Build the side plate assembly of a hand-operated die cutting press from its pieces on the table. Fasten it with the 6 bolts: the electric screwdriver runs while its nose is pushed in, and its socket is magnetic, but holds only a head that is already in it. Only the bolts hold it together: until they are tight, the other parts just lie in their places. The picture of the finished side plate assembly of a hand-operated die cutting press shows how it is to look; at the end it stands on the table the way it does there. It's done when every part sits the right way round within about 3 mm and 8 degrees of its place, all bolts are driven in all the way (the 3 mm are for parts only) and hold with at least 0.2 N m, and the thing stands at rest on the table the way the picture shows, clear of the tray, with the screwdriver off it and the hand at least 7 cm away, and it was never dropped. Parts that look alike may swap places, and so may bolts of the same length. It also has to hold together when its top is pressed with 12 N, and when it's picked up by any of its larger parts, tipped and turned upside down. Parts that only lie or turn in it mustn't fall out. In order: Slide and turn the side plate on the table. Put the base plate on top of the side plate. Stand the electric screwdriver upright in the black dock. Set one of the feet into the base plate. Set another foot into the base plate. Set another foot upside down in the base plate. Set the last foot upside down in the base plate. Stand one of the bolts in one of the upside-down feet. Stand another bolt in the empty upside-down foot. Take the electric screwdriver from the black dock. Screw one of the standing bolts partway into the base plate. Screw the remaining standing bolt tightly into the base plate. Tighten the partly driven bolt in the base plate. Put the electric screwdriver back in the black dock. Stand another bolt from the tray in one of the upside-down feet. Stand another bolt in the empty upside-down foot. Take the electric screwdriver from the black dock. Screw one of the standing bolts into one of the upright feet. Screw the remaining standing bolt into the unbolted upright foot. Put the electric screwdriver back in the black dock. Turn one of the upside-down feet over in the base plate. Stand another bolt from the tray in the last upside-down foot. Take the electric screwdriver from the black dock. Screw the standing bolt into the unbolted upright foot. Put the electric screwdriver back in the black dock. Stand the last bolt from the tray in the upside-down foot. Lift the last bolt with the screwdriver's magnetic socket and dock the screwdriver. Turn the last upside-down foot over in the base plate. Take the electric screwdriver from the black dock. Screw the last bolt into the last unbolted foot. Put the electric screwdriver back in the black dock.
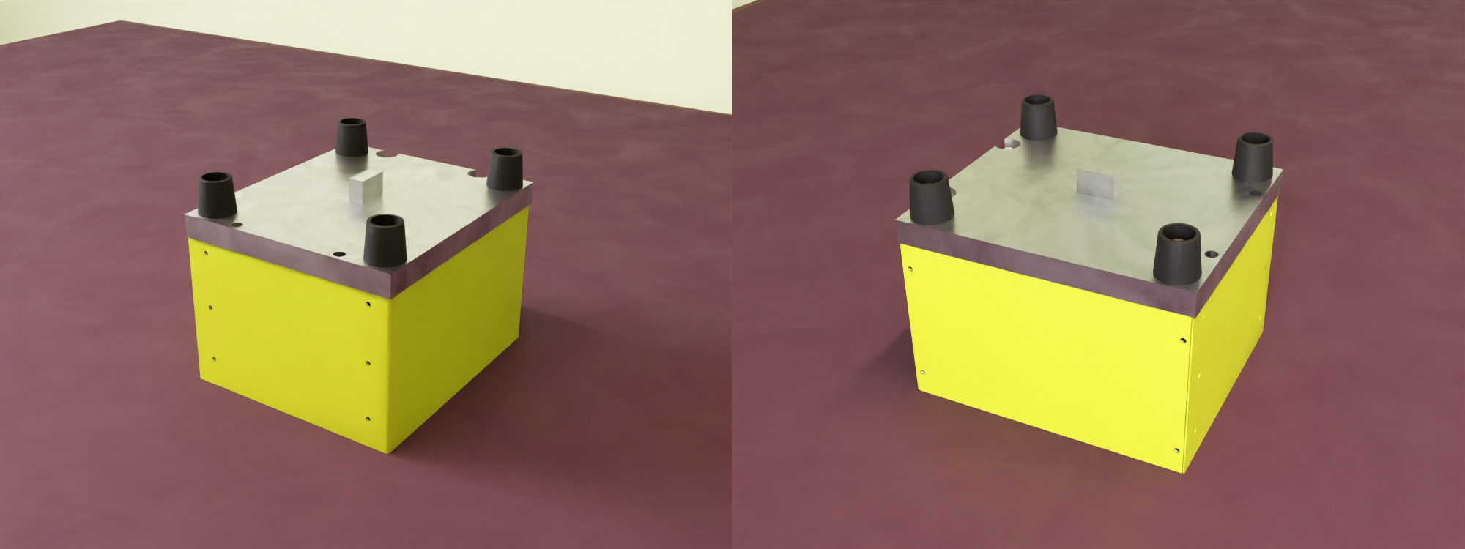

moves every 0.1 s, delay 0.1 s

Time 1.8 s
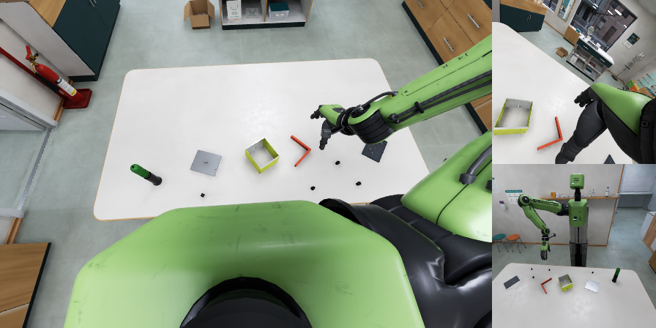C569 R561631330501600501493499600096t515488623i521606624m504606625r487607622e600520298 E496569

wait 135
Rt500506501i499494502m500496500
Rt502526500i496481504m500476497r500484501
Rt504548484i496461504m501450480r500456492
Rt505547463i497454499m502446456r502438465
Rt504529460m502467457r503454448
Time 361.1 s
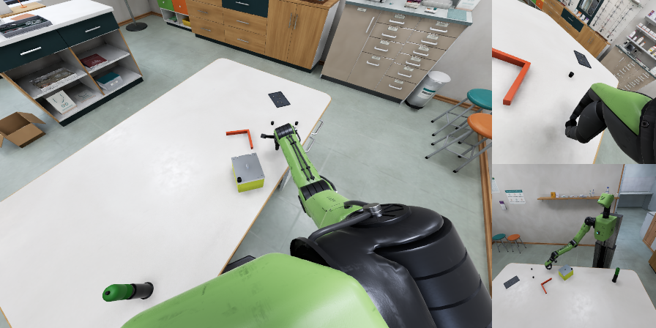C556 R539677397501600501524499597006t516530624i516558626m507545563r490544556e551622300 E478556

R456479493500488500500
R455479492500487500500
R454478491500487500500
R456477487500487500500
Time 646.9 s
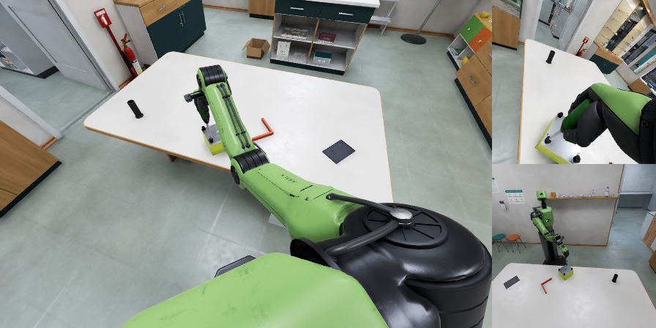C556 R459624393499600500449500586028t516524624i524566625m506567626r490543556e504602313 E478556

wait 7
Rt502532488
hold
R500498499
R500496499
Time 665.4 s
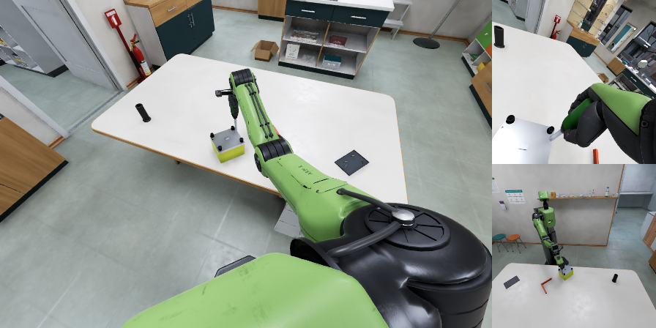C556 R488634412499600500480499598028t516524624i524566625m506567626r490543556e519601321 E478556

hold
R500503500
R500500500
R500499500
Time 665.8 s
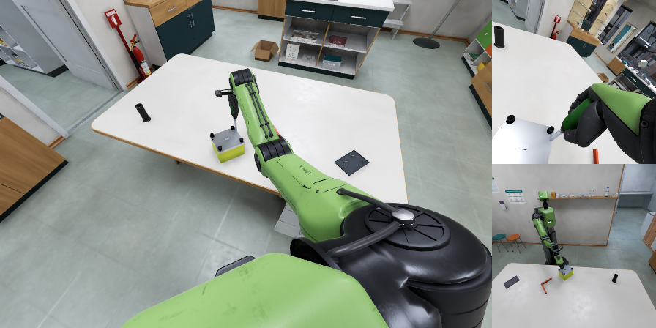C556 R488634412499600500480500598028t516524624i524566625m506567626r490543556e519601321 E478556

R500499500
hold
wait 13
R500502500
R500505500
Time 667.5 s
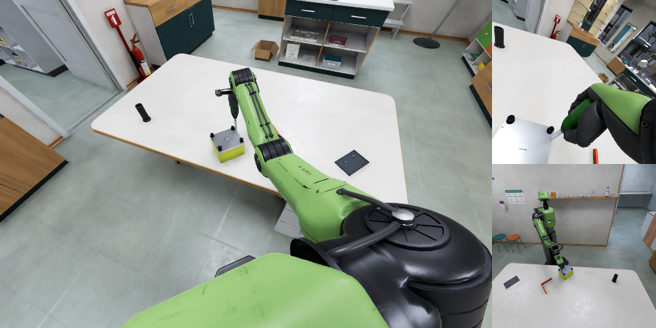C556 R488634412499600500480500598028t516524624i524566625m506567626r490543556e519601321 E478556

R500506500
R500506500t503532489
hold
hold
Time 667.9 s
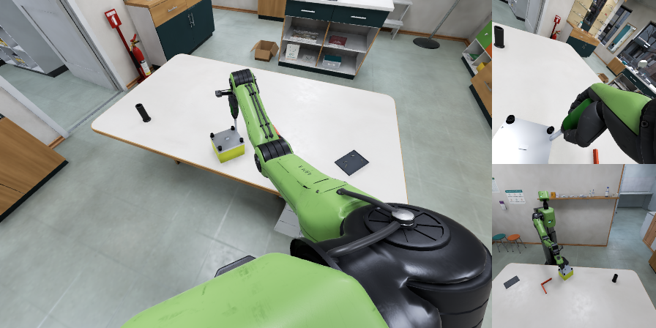C556 R488634412499600501480499598028t516524624i524566625m506567626r490543556e519601321 E478556

hold
R500505499
hold
hold
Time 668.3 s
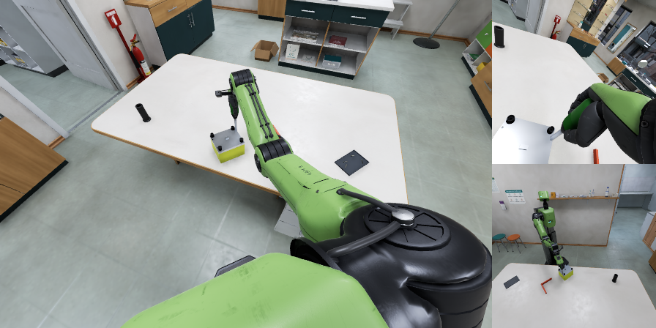C556 R488634412499600501480499598028t516524624i524566625m506567626r490543556e519601321 E478556

hold
R501506500
hold
hold
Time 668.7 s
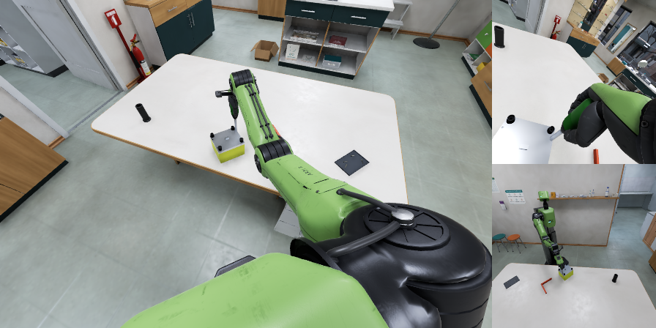C556 R488635412499600501480499598028t515524624i524566625m506567626r490543556e519601321 E478556

hold
hold
R500506500
hold
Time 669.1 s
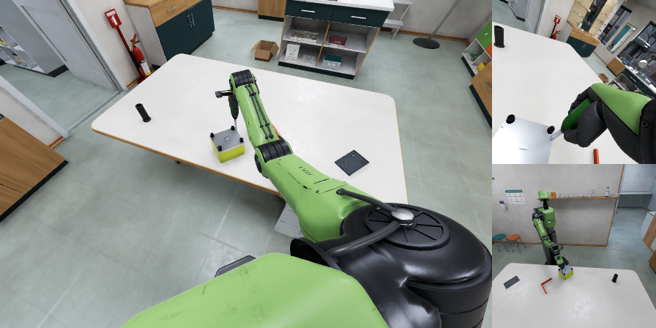C556 R488635412499600501480499598028t516524624i524566625m506567626r490543556e519601321 E478556

hold
Rt504532489
R500506501
R500506500
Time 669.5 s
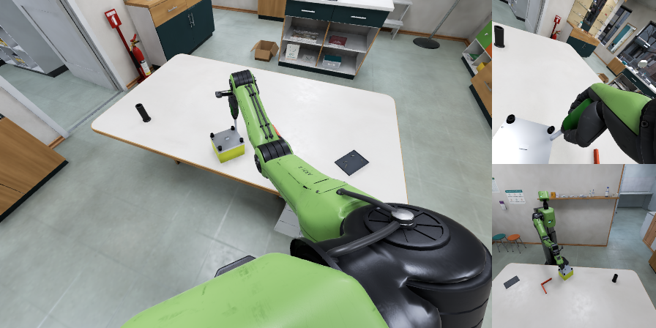C556 R488635412499600501480499598028t516524624i524566625m506567626r490543556e519601321 E478556

hold
hold
hold
R500506499
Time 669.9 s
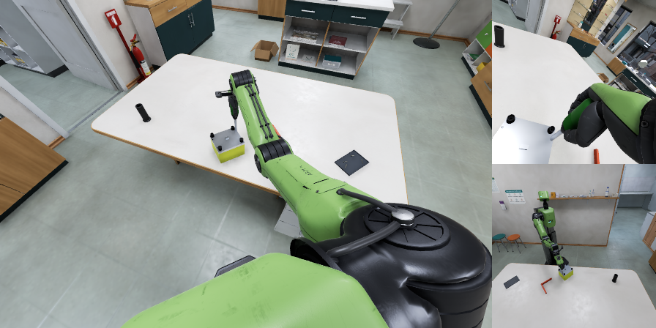C556 R488635412499600501480499598028t516524624i524566625m506567626r490543556e519601321 E478556

hold
R501506499
R501506500
hold
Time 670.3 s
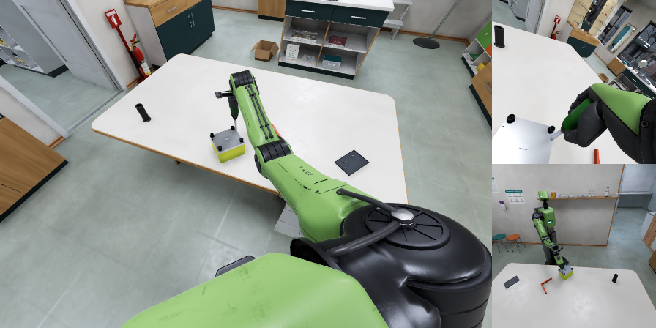C556 R488635412499600501480499598028t516524624i524566625m506567626r490543556e519601321 E478556

hold
R500506500
hold
R500506501
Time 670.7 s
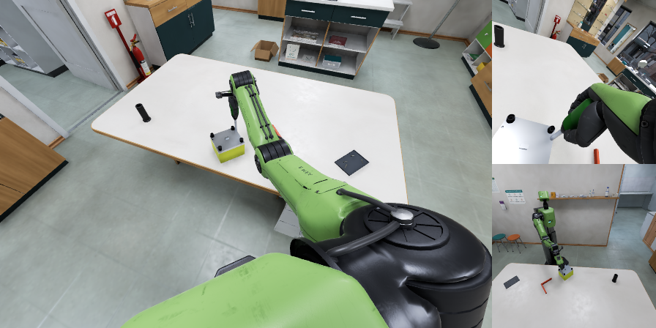C556 R488635412499600501480499598028t516524624i524566625m506567626r490543556e519601321 E478556

hold
hold
R500506500
hold
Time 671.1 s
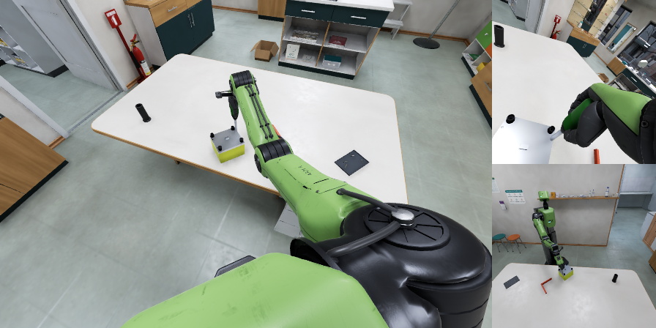C556 R488636412499600501480499598028t516524624i524566625m506567626r490543556e519601321 E478556

hold
R500506499
hold
hold
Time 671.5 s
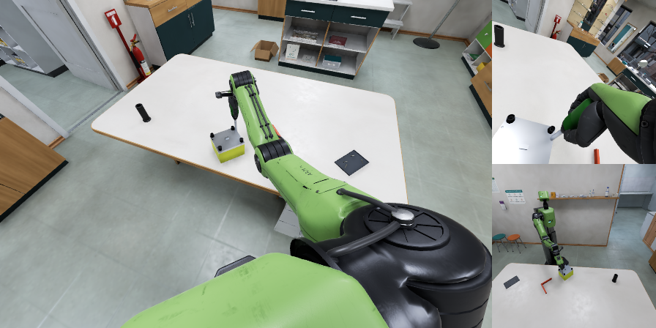C556 R488636412499600501480499598028t516524624i524566625m506567626r490543556e519601321 E478556

hold
R501506499
R501507500t505532489
hold
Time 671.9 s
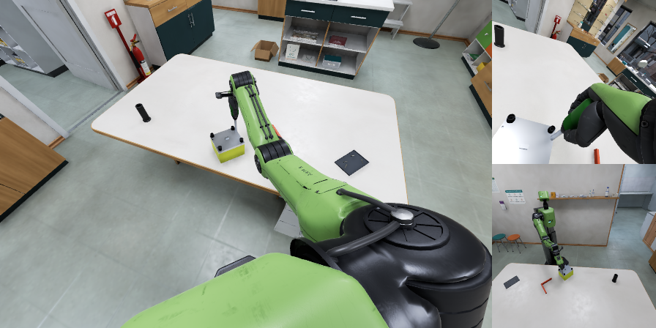C556 R488636412499600501480499598028t516524624i524566625m506567626r490543556e519601321 E478556

hold
Ri497485495m499484494
R502506501t512533489
hold
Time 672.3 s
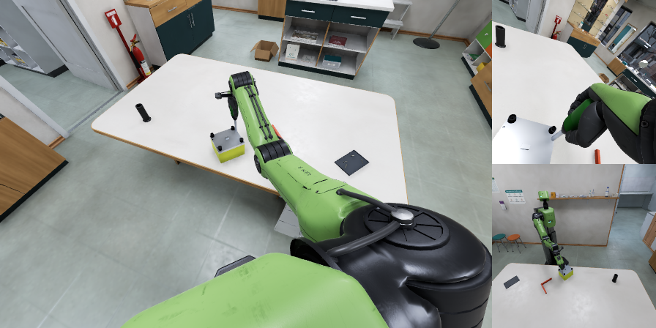C556 R487636412499600501479499598028t513523624i525565625m506567625r490543556e519601321 E478556

hold
Rt505534488
hold
Ri497484495m500486495
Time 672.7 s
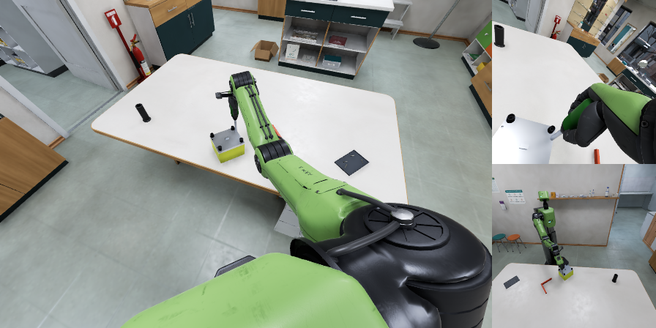C556 R488636412499600501479499598028t517523624i524565625m506566625r490543556e519601321 E478556

hold
hold
Rm499486494
hold
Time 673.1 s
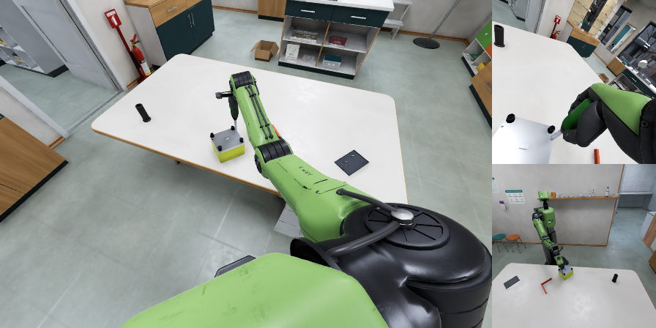C556 R488636412499600501480499598028t517523624i524566625m507566626r490543556e519601321 E478556

hold
hold
hold
R500505500t504533488
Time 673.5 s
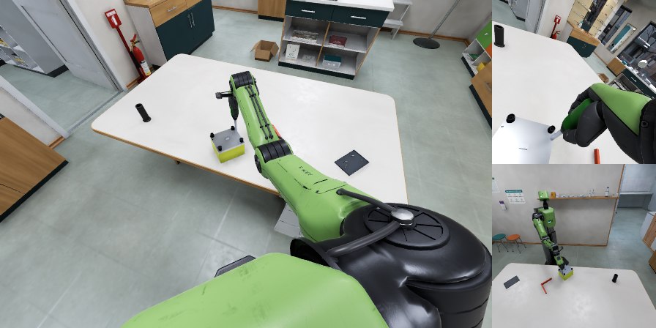C556 R488636412499600501480499598028t517523624i524566625m506566625r490543556e519601321 E478556

R500503500
R500501500t503533488
R500499500
R500498500
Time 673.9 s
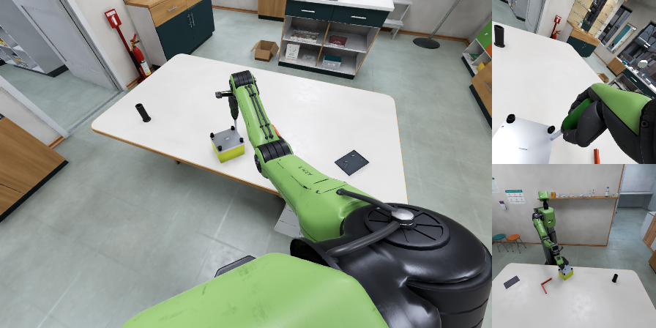C556 R488635412499600501480499598028t517523624i524566625m506566625r490543556e519601321 E478556

R500495501
R500491501
R500485501
R500479500
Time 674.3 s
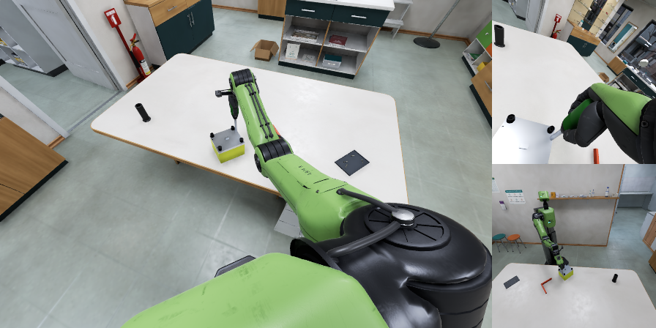C557 R488635411499600500480500598028t517523624i524566625m506566626r490543556e519601320 E478556

R500481498
R500484500t502533488
R500488501
R500492500
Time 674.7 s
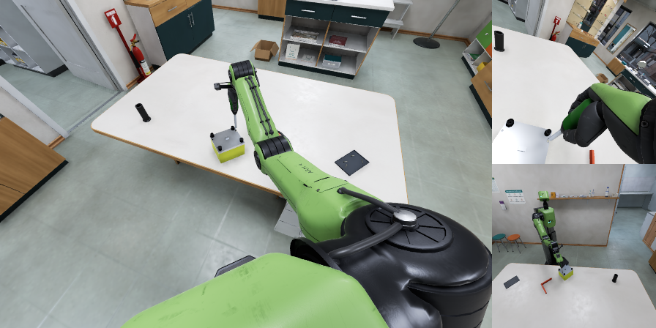C556 R488627412499600500480499598028t517523624i524566625m506566626r490543556e519599322 E478556

hold
hold
hold
hold
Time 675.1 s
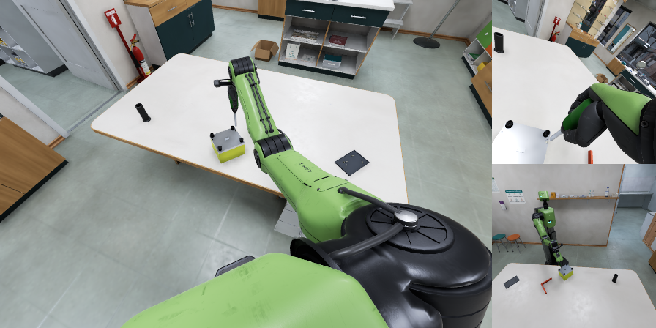C556 R488625412499600500480499598028t516523624i524566625m506567626r490543556e519598322 E478556

hold
hold
R499498499
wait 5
Rt502533488
hold
hold
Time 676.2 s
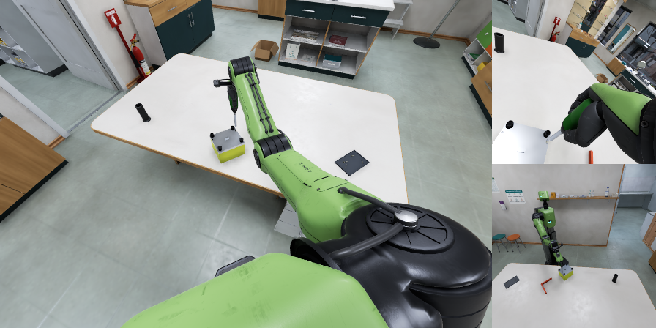C556 R488625412499600500480500598028t516523624i524566625m506567626r490543556e519598322 E478556

hold
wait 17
R501498498
R504497493500501500500
R508495487500502500500
